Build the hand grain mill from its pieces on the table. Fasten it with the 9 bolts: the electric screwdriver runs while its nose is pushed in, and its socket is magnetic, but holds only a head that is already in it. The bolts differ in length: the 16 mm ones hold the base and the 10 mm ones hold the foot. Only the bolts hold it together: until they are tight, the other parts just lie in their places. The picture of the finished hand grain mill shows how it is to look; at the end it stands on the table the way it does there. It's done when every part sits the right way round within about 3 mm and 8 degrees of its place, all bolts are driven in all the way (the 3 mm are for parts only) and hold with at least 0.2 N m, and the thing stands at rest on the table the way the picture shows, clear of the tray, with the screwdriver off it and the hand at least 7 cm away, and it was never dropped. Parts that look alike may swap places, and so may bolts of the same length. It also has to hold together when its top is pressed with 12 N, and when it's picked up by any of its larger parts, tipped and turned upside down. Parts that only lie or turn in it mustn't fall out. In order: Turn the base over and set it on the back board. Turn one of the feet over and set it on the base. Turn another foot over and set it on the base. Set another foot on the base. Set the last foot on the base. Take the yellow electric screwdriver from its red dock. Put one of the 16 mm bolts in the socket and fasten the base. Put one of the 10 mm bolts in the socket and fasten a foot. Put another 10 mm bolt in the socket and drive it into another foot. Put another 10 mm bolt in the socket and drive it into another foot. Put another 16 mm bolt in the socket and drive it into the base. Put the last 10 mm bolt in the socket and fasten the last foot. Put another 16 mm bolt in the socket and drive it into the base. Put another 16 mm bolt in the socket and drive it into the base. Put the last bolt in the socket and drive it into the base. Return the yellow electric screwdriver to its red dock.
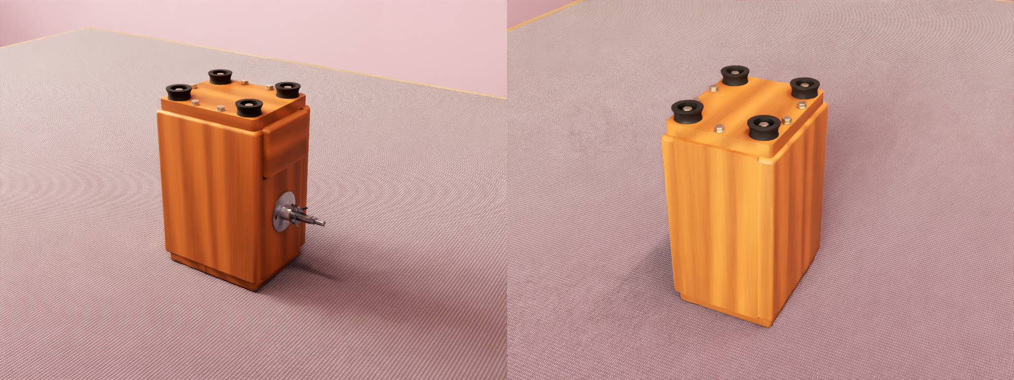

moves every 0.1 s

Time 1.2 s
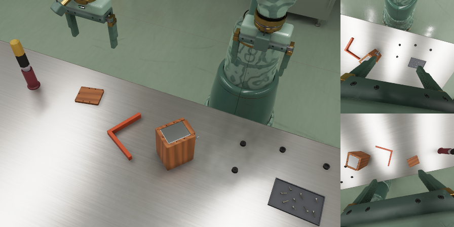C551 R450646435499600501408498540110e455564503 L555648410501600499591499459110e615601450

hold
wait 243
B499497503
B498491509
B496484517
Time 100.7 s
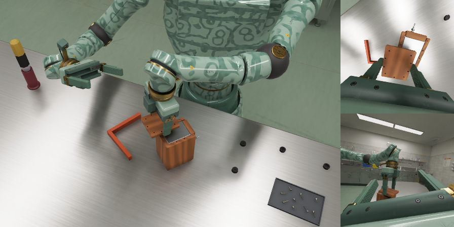C551 R458662415578471445438467429110e436699511 L492691399496600501545503411073e566647414

L501505499496501494500
L501502500
hold
hold
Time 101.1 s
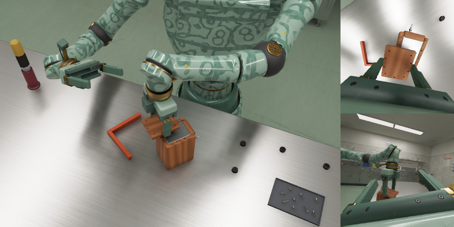C551 R458662415578471445438467429110e436699511 L493692398499600498544499410073e563646416

hold
hold
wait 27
L503500500
L506500499
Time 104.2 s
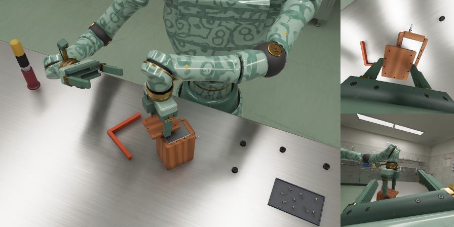C551 R458662415578471445438467429110e436699511 L493692398499600498544499410073e564646415

L512500498
L516500497
L518501496500501499500
L518503496
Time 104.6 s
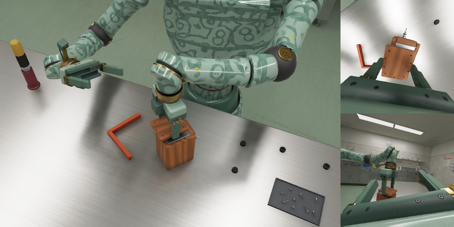C551 R458662415578471445438467429110e436699511 L500693397499600498544499410073e570647412

L515507497
L510509498e509511498
L505508499
L502505500
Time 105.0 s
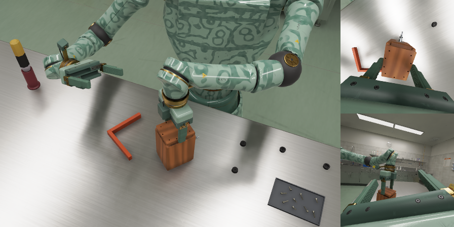C551 R458662415578471445438467429110e436699511 L503696396500600499544499410073e574651411

L501503500
L500502500
L500502500
L500502501
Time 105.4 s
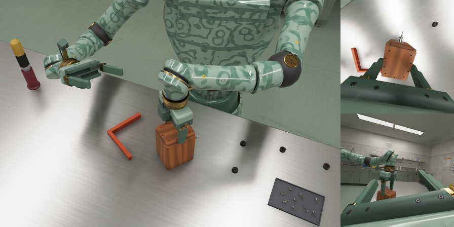C551 R458662415578471445438467429110e436699511 L503697396500600499544499410073e574652411

L501503500500500500500
hold
hold
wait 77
L501501500500500499522
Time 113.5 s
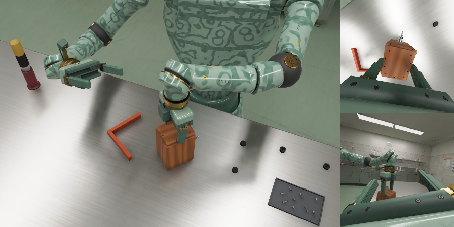C551 R458662415578471445438467429110e436699511 L503698396499600499544499410073e574652411

hold
L500500500
hold
L500498501
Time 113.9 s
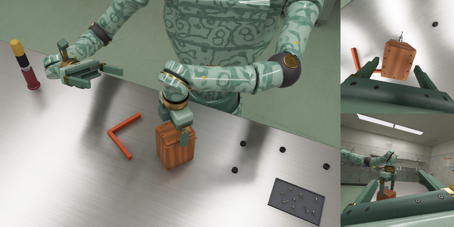C551 R458662415578471445438467429110e436699511 L503698396500600499544499410095e574652411

L500496501
L501492500
L501486500499501500500
L501480500499502500500
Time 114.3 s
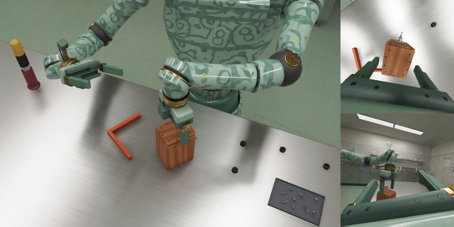C551 R458662415578471445438467429110e436699511 L503695396500600498543499410095e574650411

L501475499498505499500
L502471498497509499500
L506470498495513498500
L510472497493515497500
